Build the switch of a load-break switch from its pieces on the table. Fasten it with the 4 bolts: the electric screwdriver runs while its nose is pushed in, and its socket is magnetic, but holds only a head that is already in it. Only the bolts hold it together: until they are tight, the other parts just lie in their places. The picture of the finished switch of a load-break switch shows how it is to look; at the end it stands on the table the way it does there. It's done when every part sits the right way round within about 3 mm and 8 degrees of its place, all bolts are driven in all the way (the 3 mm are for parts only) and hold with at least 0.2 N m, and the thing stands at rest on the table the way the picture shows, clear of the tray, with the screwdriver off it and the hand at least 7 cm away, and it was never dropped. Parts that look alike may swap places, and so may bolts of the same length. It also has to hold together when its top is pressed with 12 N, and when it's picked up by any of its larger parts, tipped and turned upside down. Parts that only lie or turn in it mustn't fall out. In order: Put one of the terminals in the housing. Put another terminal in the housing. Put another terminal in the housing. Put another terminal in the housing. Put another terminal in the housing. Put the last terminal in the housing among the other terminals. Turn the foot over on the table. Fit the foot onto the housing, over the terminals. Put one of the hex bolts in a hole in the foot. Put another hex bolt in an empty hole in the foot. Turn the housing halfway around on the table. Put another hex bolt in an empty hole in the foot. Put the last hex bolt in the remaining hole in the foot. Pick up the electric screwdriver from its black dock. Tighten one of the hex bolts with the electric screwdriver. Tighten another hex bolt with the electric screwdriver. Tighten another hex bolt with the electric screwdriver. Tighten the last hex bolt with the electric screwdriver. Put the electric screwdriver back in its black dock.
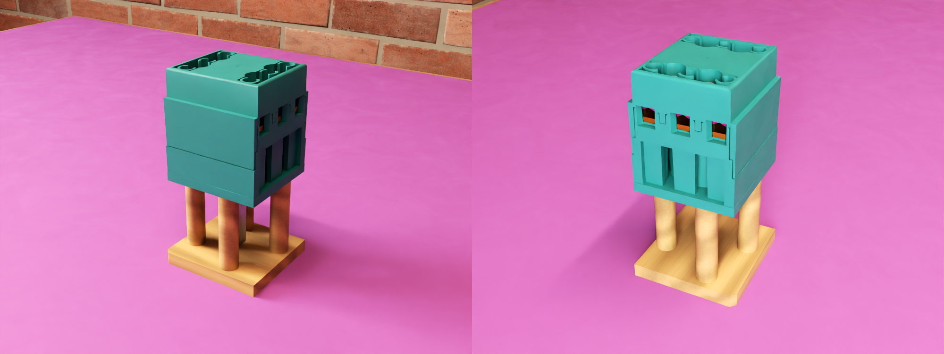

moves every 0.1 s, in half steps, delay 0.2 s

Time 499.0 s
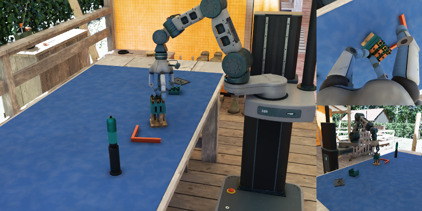C524 R500668675498598482401496490006t500487657i598500656m500512657r403500656e558567665

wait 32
Rm500489494
hold
hold
hold
Rt500507496m500490495
Rt500503499m500496498
R502502501t500499500m500501500
Rt500499500
Rm500501500
R500500500
hold
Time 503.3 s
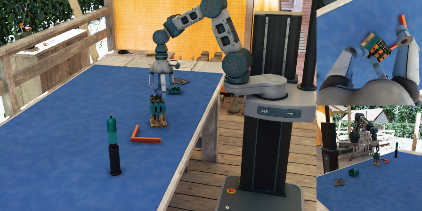C524 R500668675498598482401496490009t500485657i598500656m500513657r403500656e558567665

hold
Rm500501500
hold
hold
